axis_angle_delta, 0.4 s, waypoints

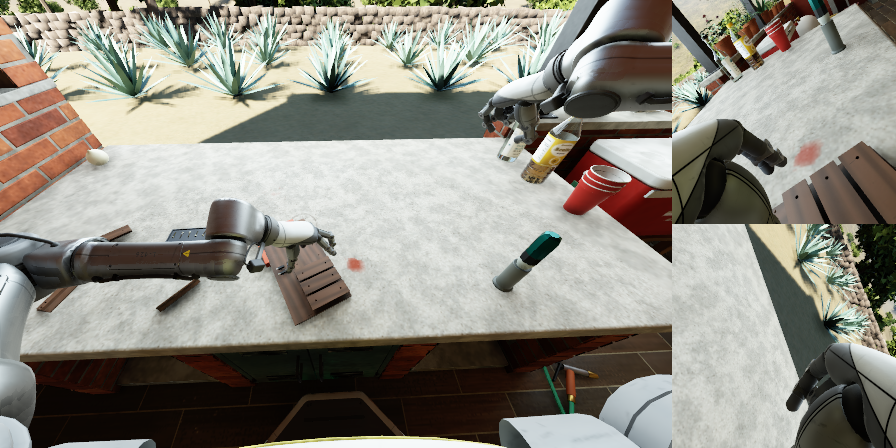R 619 -410 317, 17 -39 -91, 91 42 0, 30, tips 14 19 122, 16 83 124, 7 47 80, -11 44 71. L 474 45 64, 3 -13 -99, -45 89 -13, 104, tips 9 10 133, 26 -111 135, 7 -113 135, -11 -44 71. Base. Camera 135 -4 546, 69 -3 -72, -4 -100 0

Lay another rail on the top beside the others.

right position: 0.0 0.0 0.0; thumb: 0.0 0.0 0.0; index: 0.0 0.0 0.0; middle: 0.0 0.0 0.0; ring: 0.0 0.0 -0.1
left position: -0.8 5.7 1.8; rotation: 0.04 -0.05 -1.00 23.9; thumb: 0.0 0.0 0.0; index: 0.0 -0.2 0.0; middle: 0.0 0.0 0.0; ring: 0.0 0.0 -0.1
base: 0.0 0.0 0.0
